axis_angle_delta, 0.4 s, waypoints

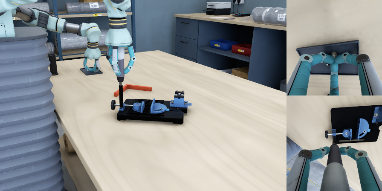R 421 -230 177, 1 1 -100, 35 -94 0, 21, tips 0 -20 146, 15 11 145, -15 7 145. L 520 429 4, -1 17 -98, 30 -94 -17, 0, tips 0 9 132, 8 -5 132, -6 -3 131. Base. Camera 49 -1140 438, 43 84 -34, 89 -46 -1

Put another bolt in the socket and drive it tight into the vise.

right position: 0.0 0.1 -0.6; rotation: 0.62 -0.78 0.03 0.1; gripper: 0.6; thumb: 0.1 2.4 -1.3; index: -3.0 -2.2 -2.5; middle: 2.7 -1.4 -1.8
left position: 0.0 0.0 1.7; gripper: 0.0; thumb: 0.0 -0.7 -0.6; index: -0.8 0.9 -0.9; middle: 0.6 0.4 -0.4
base: 0.0 0.0 0.0
